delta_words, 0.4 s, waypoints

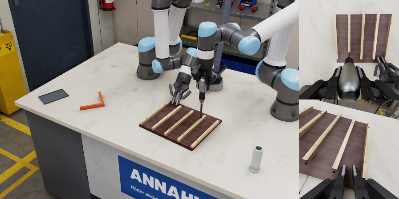R 122 988 1543, -36 72 -59, -91 -14 39, 14. L 234 807 1387, -1 100 -1, -78 0 62, 35. Camera 1026, -1 54 84, 100 2 0

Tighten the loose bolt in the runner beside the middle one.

R down 3 near 1 tipaway 0 open 1 L down 6 tipaway 0 close 9
